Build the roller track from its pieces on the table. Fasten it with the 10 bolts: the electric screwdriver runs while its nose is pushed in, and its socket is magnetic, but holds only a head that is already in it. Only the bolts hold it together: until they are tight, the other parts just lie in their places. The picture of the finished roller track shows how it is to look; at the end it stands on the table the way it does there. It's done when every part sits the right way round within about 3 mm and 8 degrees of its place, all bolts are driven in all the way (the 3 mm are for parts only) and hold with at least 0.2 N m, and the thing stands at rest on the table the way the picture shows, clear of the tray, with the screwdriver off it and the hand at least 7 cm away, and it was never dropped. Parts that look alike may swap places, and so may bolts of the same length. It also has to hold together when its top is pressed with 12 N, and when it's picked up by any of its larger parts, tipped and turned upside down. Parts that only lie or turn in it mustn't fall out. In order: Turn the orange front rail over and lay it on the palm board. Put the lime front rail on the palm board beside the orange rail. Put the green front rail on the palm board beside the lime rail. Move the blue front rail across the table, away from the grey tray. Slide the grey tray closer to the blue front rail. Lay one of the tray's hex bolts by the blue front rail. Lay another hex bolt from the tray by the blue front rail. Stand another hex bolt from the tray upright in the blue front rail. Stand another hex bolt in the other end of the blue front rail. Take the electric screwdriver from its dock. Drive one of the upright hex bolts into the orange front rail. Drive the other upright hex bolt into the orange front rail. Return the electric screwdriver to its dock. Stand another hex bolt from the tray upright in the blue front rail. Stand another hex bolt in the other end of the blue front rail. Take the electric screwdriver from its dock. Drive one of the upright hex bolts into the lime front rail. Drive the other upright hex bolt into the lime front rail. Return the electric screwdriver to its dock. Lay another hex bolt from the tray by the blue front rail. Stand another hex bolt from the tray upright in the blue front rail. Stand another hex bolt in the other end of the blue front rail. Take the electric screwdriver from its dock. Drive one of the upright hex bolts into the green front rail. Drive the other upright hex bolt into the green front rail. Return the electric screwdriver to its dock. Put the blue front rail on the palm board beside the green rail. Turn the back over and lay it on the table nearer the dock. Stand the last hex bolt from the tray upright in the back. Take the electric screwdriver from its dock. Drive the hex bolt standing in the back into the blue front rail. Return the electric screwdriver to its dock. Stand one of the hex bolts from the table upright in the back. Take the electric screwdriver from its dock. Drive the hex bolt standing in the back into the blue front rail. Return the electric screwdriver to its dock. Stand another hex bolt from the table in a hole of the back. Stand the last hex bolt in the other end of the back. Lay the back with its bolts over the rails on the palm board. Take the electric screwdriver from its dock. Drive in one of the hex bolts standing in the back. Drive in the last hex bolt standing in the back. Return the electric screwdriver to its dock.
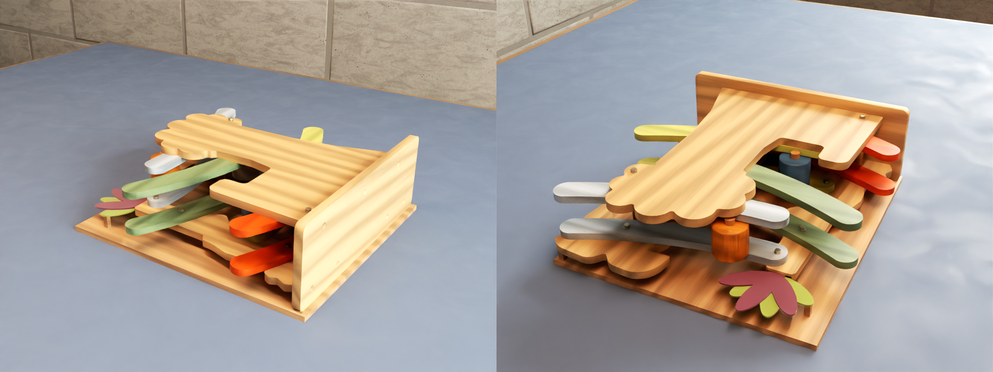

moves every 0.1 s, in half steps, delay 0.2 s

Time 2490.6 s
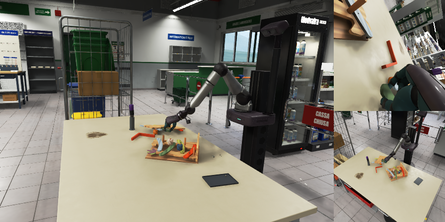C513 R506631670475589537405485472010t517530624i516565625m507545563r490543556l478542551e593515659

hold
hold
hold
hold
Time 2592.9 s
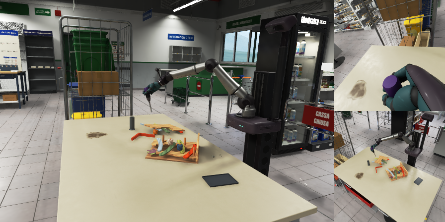C513 R464568704445560442443523579003t516538623i523555624m506555624r490543556l478541551e584505671

R625522484487466506500t501508498i499495498m500496498
R626522487487466508500
R628522488490466512500
R627522493489468517500i500497499
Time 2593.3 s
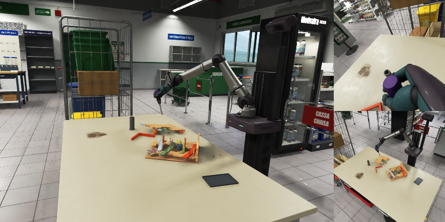C513 R486572701456554428428527564002t516538623i523554624m507555624r490543556l478541551e597498679

R626522494491470521500m499496498
R624526498491474525500
R624526500493476529500
R623530506496480531500
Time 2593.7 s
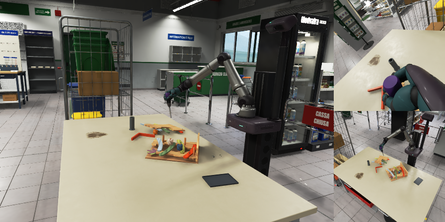C513 R505575700463547420417522551002t516538623i523554624m506555624r490543556l478541551e605496685

R619532511500482533500
R608538514501488534500e525520550
R596544515502492533500
R573546510503496528500
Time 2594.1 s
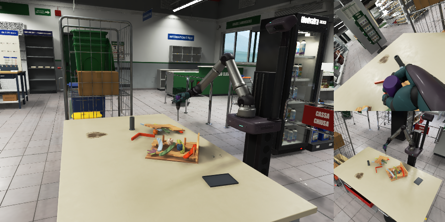C513 R527581701464538415409504541002t516538623i523554624m506555624r490543556l478541551e614497694

R552542508503498521500
R529538503503500514500
R514532500502500508500
R505526496
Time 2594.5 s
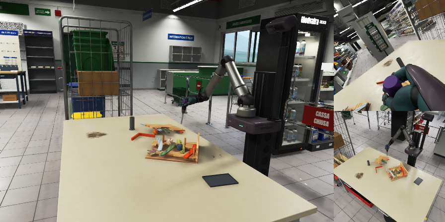C513 R537588703460534415409491539002t516538623i523554624m506555624r490543556l478541551e615502702

R502516497
R501508498
hold
hold
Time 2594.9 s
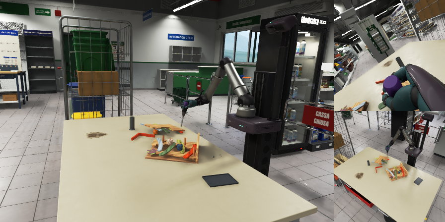C513 R538592702459534415409489539002t516538623i523554624m506555624r490543556l478541551e614505705

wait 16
Rt501509497
hold
R508502498504500498500
R518508498508500496500
R521512497508502496500t501508498
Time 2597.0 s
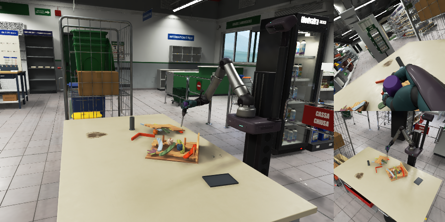C513 R538592702459534415409489539001t516538623i523554624m506555624r490543556l478541551e614505705

R516512498
R507510497
R501508498
R499506497i499497500
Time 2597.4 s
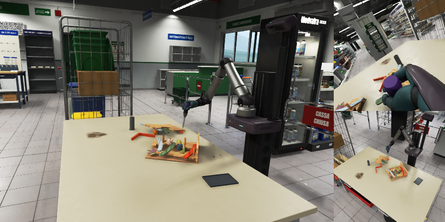C513 R540595702459538417409490540002t516538623i523554624m506555624r490543556l478541551e615504705

hold
hold
Ri499495498
hold
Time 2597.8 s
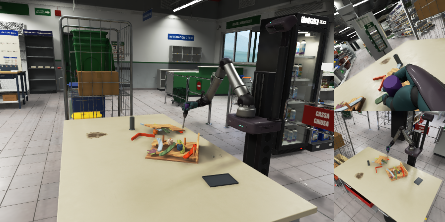C513 R540596702459538417409490540003t516538623i523556625m506555624r490543556l478541551e614505705

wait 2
Ri499497499
R501498498501498498500t500509497
R501500498
R501502498
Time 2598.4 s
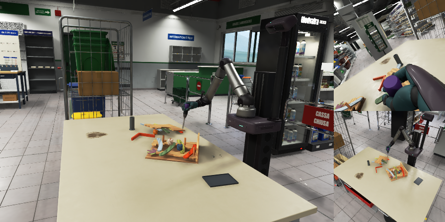C513 R540596702460538417409490540002t516538623i523555624m506555624r490543556l478541551e614505705

R501504498500500500500t500508497
R501504498
R500504500i500496499
R500506500
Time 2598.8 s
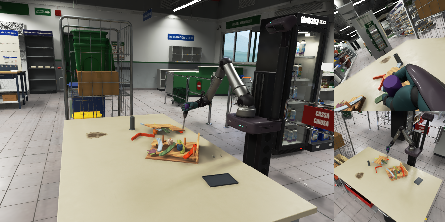C513 R540597702460538416408491539002t516538623i523555624m506555624r490543556l478541551e614506706

R499506497
R499506497
R499506497
R499508497
